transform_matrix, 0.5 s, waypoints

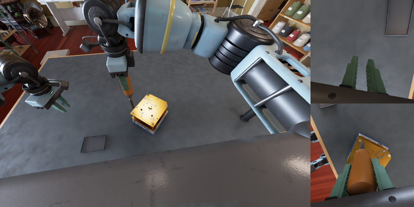R 476 51 295, 0 0 -100, 100 -3 0, 37. L 490 347 173, 0 0 -100, -96 27 0, 17. Camera 162 -11 589, 57 -9 -82, -15 -99 0
right matrix: 0.030 1.000 -0.004 0.476 1.000 -0.030 0.000 0.051 0.000 -0.004 -1.000 0.295; gripper: 0.037
left matrix: -0.271 -0.963 0.001 0.490 -0.963 0.271 -0.002 0.347 0.001 -0.002 -1.000 0.173; gripper: 0.017

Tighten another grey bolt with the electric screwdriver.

right matrix: 0.032 0.999 -0.003 0.551 1.000 -0.032 0.000 -0.013 0.000 -0.003 -1.000 0.306; gripper: 0.027
left matrix: -0.271 -0.963 0.001 0.490 -0.963 0.271 -0.002 0.347 0.001 -0.001 -1.000 0.172
